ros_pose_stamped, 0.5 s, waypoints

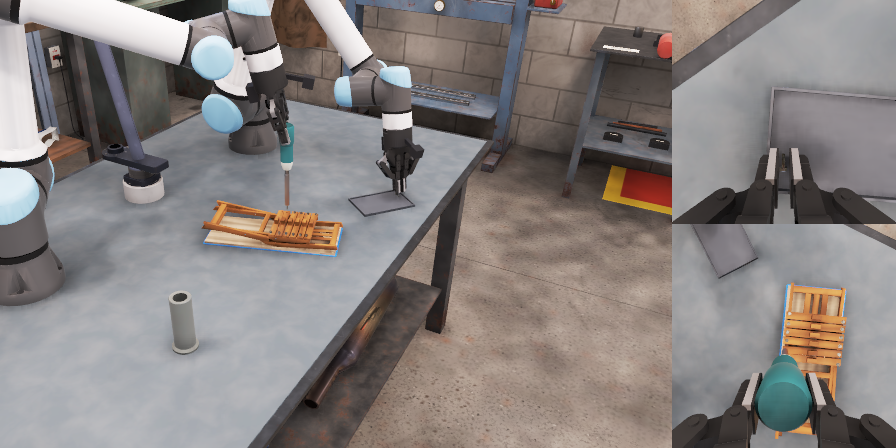R 400 47 247, 22 12 -97, 43 -90 -2, 34. L 585 325 44, 17 -12 -98, -55 -83 0, 8. Camera 1077 -1068 772, -38 78 -51, 89 45 3
right_pose: {position: {x: 0.4004, y: 0.0468, z: 0.2473}, orientation: {x: -0.968, y: -0.217, z: -0.120, w: 0.036}}
right_gripper: {position: 0.0340}
left_pose: {position: {x: 0.5848, y: 0.3254, z: 0.0436}, orientation: {x: 0.952, y: -0.287, z: 0.099, w: 0.030}}
left_gripper: {position: 0.0080}

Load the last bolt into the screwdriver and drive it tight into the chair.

right_pose: {position: {x: 0.4002, y: 0.0467, z: 0.2481}, orientation: {x: -0.968, y: -0.217, z: -0.120, w: 0.036}}
right_gripper: {position: 0.0000}
left_pose: {position: {x: 0.5847, y: 0.3253, z: 0.0317}, orientation: {x: 0.952, y: -0.287, z: 0.099, w: 0.031}}
left_gripper: {position: 0.0090}
